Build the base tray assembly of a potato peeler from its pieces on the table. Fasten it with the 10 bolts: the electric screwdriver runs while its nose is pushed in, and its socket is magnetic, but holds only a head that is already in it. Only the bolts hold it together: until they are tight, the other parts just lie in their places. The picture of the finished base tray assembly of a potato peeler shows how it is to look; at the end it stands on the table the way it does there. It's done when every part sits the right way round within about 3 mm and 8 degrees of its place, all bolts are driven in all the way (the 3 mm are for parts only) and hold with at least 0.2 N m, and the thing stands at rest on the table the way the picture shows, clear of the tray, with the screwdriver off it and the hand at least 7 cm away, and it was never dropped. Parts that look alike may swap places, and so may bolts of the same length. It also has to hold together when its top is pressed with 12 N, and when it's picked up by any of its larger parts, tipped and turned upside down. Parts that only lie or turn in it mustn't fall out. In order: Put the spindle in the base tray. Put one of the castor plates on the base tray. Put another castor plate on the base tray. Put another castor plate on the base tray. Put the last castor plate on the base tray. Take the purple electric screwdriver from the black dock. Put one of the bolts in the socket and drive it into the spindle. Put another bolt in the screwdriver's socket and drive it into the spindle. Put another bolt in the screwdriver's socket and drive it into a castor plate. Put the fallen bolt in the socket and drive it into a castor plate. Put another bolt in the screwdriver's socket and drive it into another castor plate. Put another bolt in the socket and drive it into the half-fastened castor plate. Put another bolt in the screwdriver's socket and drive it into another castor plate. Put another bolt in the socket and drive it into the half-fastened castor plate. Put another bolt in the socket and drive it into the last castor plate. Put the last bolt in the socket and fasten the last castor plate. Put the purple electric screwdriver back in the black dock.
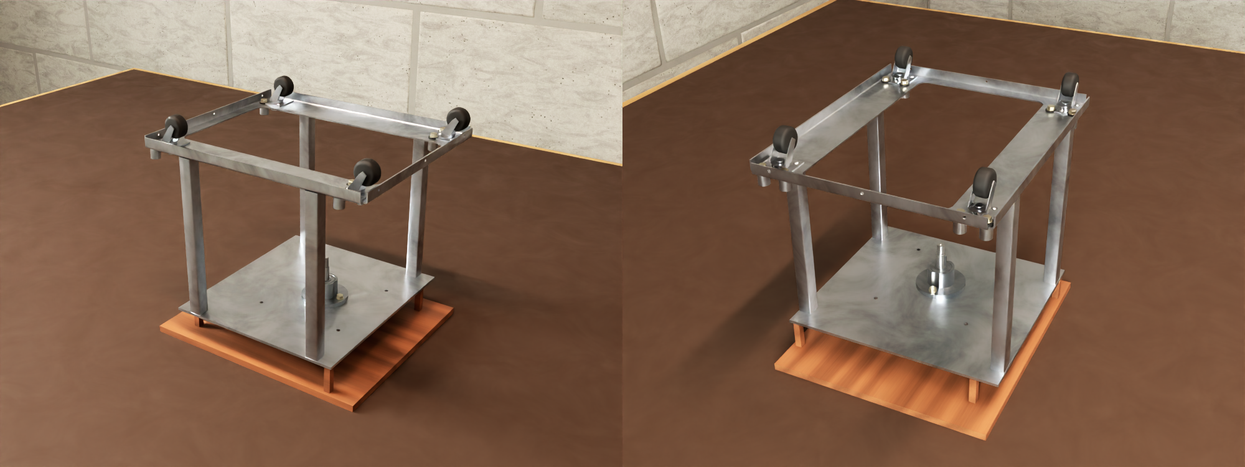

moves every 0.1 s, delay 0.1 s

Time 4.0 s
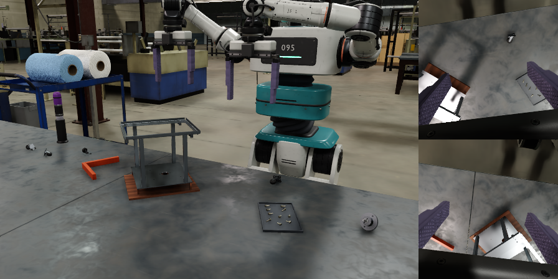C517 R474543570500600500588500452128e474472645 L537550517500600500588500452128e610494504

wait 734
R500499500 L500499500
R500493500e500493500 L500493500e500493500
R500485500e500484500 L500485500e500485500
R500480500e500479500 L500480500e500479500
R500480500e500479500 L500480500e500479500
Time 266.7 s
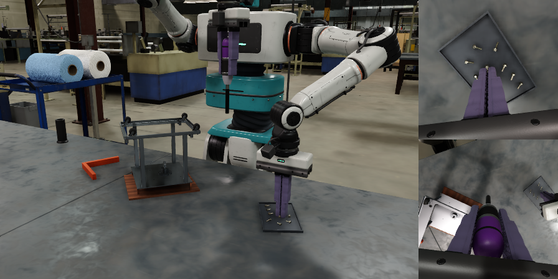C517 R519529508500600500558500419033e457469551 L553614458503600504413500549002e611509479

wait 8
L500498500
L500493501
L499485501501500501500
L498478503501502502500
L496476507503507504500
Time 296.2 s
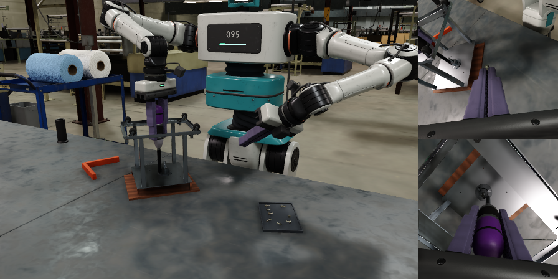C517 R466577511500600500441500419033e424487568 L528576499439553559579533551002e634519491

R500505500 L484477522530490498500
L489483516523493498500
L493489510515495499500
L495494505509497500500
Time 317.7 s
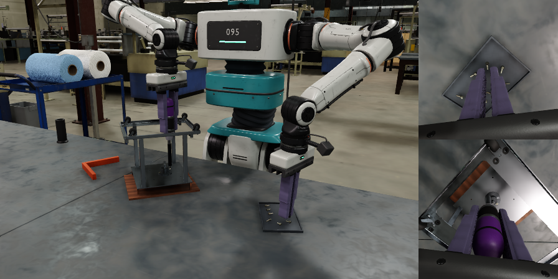C517 R474572513500600500441500419033e428480567 L554610451496600504431500427009e613505479

hold
hold
hold
hold
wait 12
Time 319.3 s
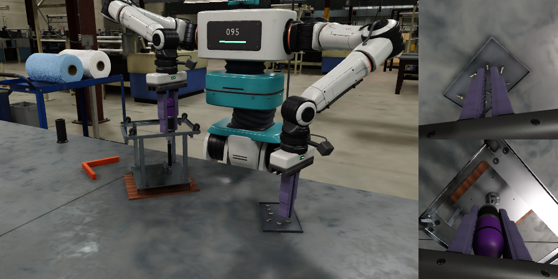C517 R474572513500600500441500419033e428480567 L554610451496600504431500427009e613505479

hold
hold
hold
hold
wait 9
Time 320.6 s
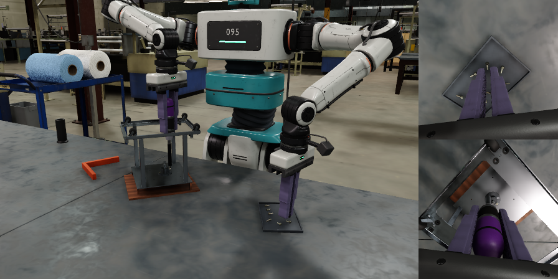C517 R474572513500600500441500419033e428480567 L554610451496600504431500427009e613505479

hold
hold
hold
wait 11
L500501500500502500500
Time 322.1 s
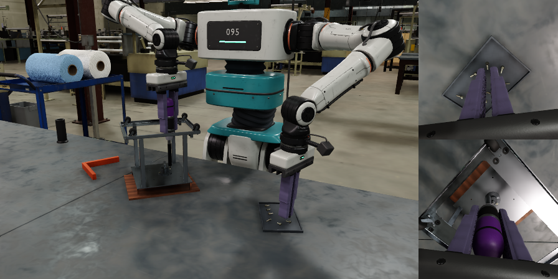C517 R474572513500600500441500419033e428480567 L554610451496600504431500427009e613505479

R500500500 L500504501500505500500
R500502500 L500506501500506500500
R500503500 L500507501500504500500
R500502500 L500507500500502500500
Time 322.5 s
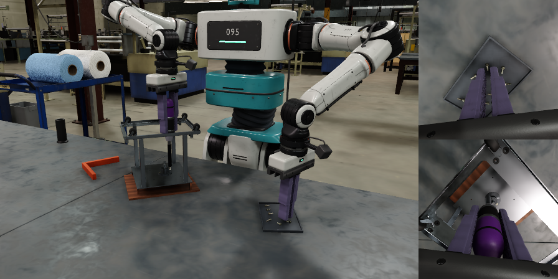C517 R474573513500600500441500419033e427481566 L554613451497600504427500432009e612506479

R500501500 L500506500
R500501500 L500504500
hold
hold
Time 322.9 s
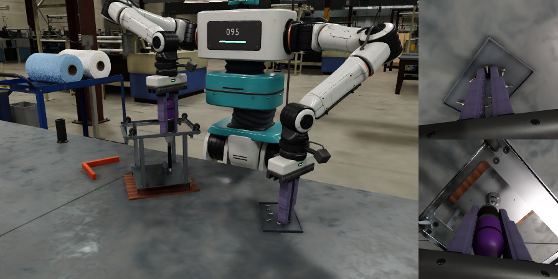C517 R474574513500600500441500419033e427481566 L553614451497600504426500433009e612507479

R499499500 L501500500500500500491
hold
hold
hold
hold
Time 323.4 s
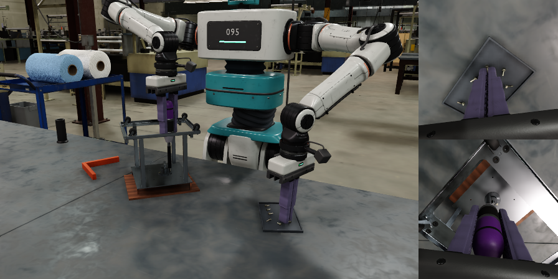C517 R474574513500600500441500419033e427481566 L554614451497600504426500433002e612507479

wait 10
R501500500
R501501500
R501502499
R500502499
R500501500
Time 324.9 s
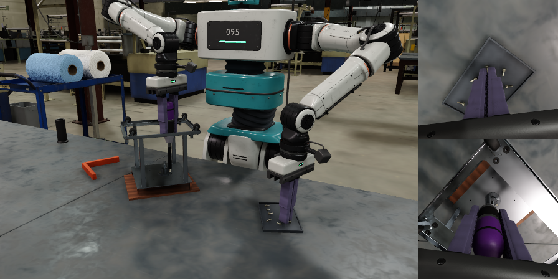C517 R474575513500600500441500419033e428482566 L554614451497600504426500433002e612507479

hold
hold
hold
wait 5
R500500500 L500498500
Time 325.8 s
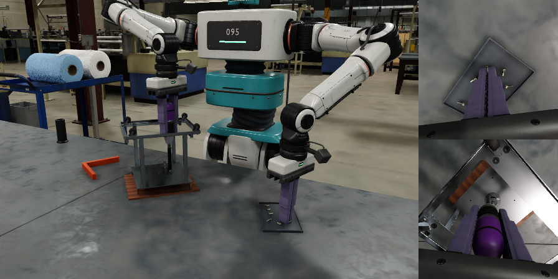C517 R474575513500600500441500419033e428482566 L554614451497600504426500433002e612507479

R500502500 L499492500
R500504500499500500500 L499484501500501500500
R500504500 L498478502501504501500
R500506500 L496478506502509504500
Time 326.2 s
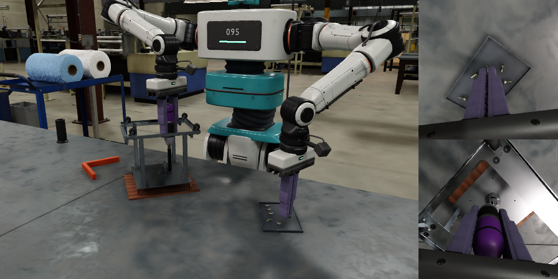C517 R474576513500600500441500419033e427482566 L553608452496600505424500435002e614504479

R500507500 L493483511503516507500
R500506500 L490487517504524510500
R500506500 L487487523505531514500
L485485526505536517500
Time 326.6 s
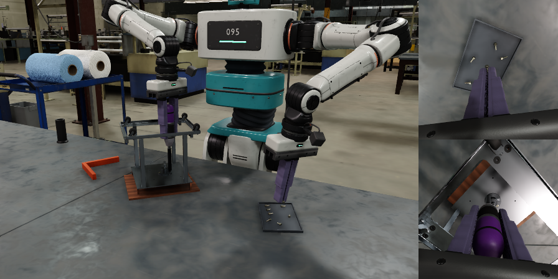C517 R474577513499600500441500419033e428483565 L550602457486598511409492459002e618504481

L485484527503538519500
L485483526501537520500
L485482526500536522500e511504505
Re500502500 L485483526499535524500
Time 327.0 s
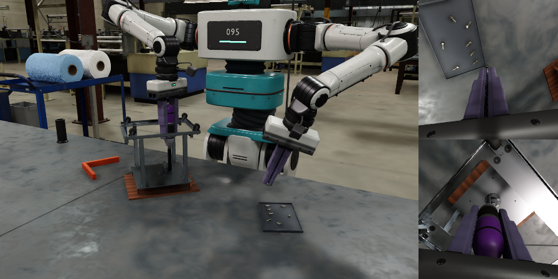C517 R474577513499600500441500419033e428484565 L542593471467590529410461518002e626506485

L484482525497534525500
L485482524495533527500
R500506500 L485484525494532528500
L485483525492530530500
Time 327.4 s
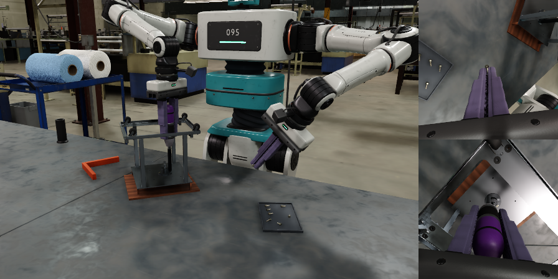C517 R474577513499600500441500419033e428483565 L536586480453578542445437555002e629508486

L485482526491528531500
L485481526490526532500
L485482525489524533500
L486482525488522534500
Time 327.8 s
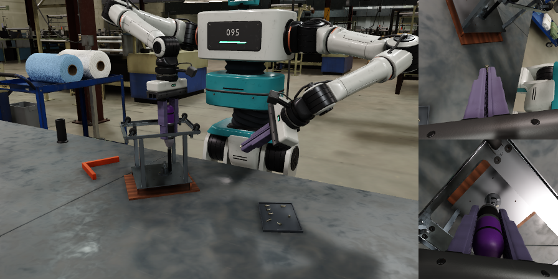C517 R474578513499600500441500419033e428483565 L529578492441560554505436576002e632513489

L486481525486520536500
R500505500 L487482524486518535500
R499506500 L488483523487515532500
L490486519489511528500
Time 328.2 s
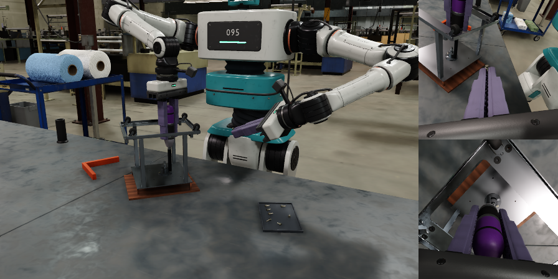C517 R474578513499600500441500419033e428483565 L523570503432538563555469578002e633519491

L493490514492508521500
L495493509494505514500
L496496505496503508500
L498498502498502505500
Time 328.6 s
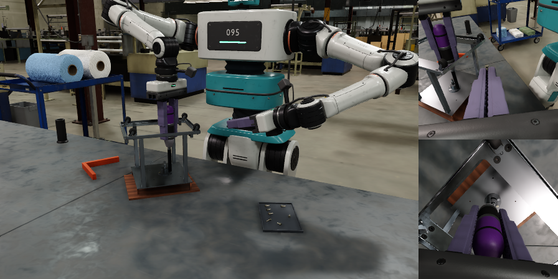C517 R474578513500600500441500419033e427483565 L520566509430526566568496573002e633524492

L499498500
L499499500500501501500
hold
R500505500
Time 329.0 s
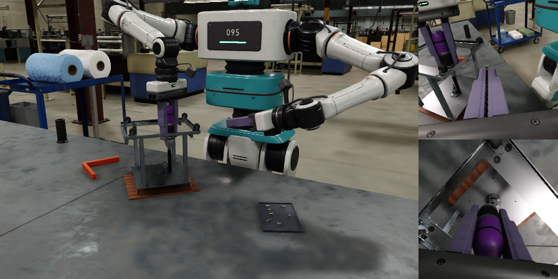C517 R474578513500600500441500419033e427483565 L520565509430524567569500572002e632525492

hold
hold
R499505500
hold
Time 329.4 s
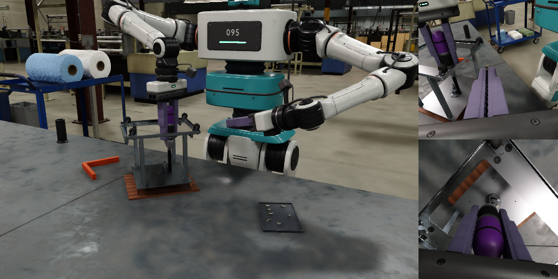C517 R474578513500600500442500419033e428483565 L520565509430524567569500572002e632525492

R500506500
hold
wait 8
R500504500
R500500500
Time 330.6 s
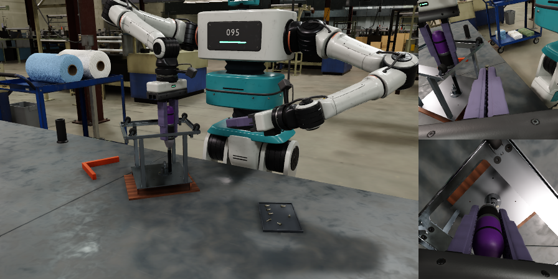C517 R474578513499600500441500419033e428483565 L520565509430524567569500572002e632525492

R499495500
R500491500 L500500500
R500486500
R500480500
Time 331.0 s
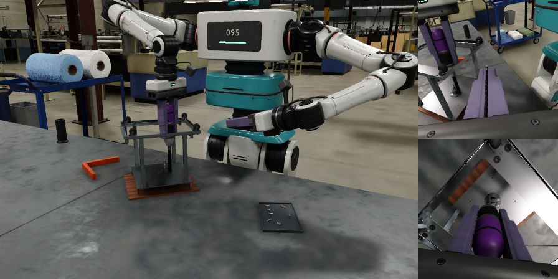C517 R474576513500600500441500419033e427483566 L520565509430524567569499572002e632525492

R500475500
R500466500
R501459500
R501456501e503479508
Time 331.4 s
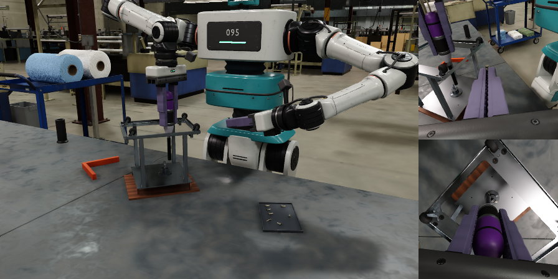C517 R474563513500600499441499419033e427476570 L520565509430524567569499572002e632525492

R501455501
R500456500
R500458499
R500459500
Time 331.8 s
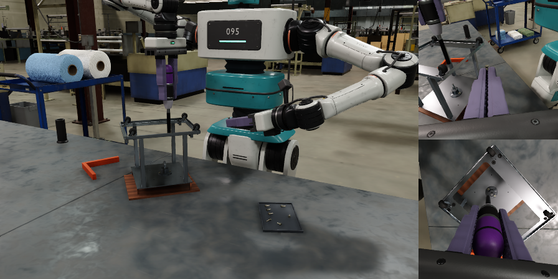C517 R474545513500600499441499419032e428469573 L520565509430524567569500572002e632524492

R502463500500499500500e508485504
R506471500500495500500
R513481499500489500500
R521491497500483500500
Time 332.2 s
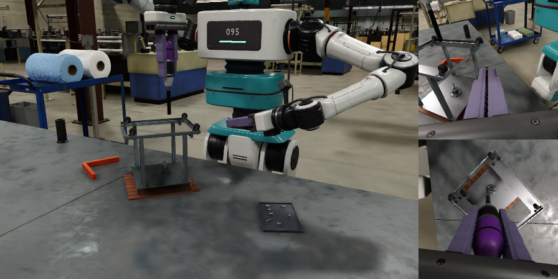C517 R476529513500600499446499416032e432463574 L520565509430524567569499572002e632524492

R530499495500476500500
R539502494500469500500
R545502494500464500500e524501474
R547502494500462500500
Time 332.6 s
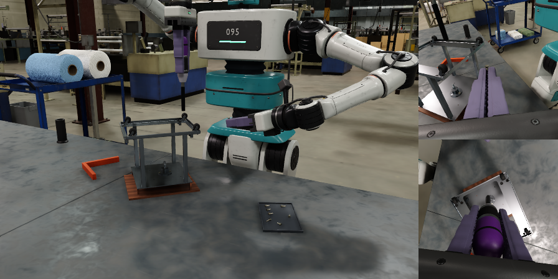C517 R488528511500600500478500403032e437464567 L520565509430524567569499572002e632524492

R546501495500463500500
R542501495500466500500
R536500496499471499500
R528499497499478499500
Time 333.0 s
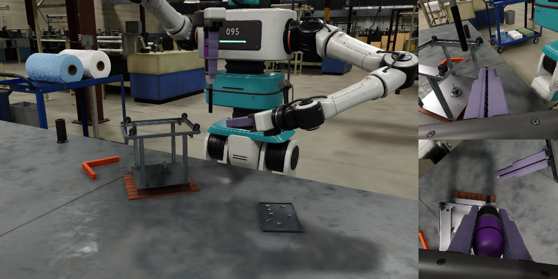C517 R511529509499600500538500408032e452466554 L520565509430524567569499572002e632524492

R519498498500485500500
R511498499500491500500
R506499500500495499500
R503500500
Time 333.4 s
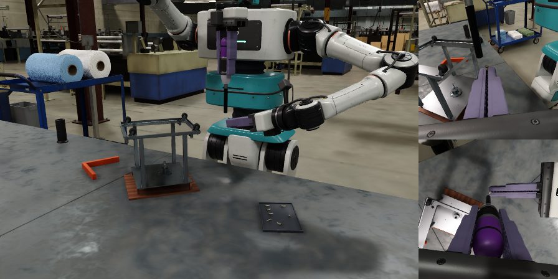C517 R518529508500600500557500418032e456467551 L520565509430524567569499572002e632524492

R501500500500499500500
hold
R500499500
hold
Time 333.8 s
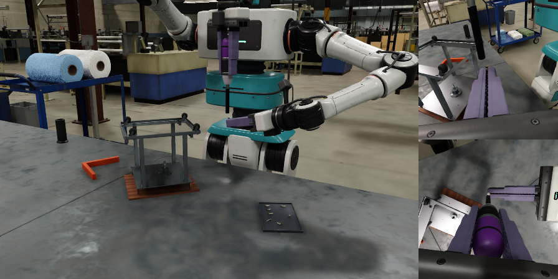C517 R519529508500600500558500419032e456467551 L520565509430524567569499572002e632524492

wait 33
R501500500
R503504502
R503506503
R502506502
R501504500
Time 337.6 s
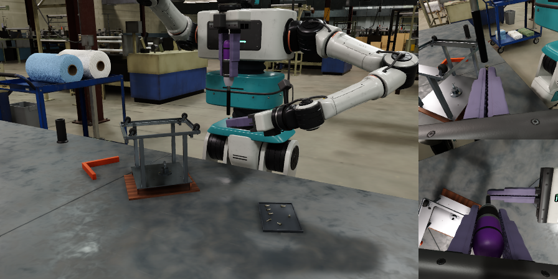C517 R520531509500600500558499419032e457468550 L520565509430524567569499572002e632524492

R501504500
R501503501500507500500e501496502
R501501501500523500500
R500499501500535500500
